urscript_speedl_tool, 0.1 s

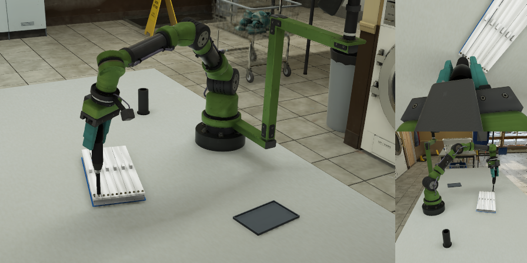R -243 591 1295, -24 96 14, 50 0 87, 36. Camera 1538, 1 40 92, 100 -3 0

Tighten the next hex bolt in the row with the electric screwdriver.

speedl(in_tool([0.018, 0.000, -0.020, 0.00, 0.00, 0.00]), a=5)
rq_move(255)
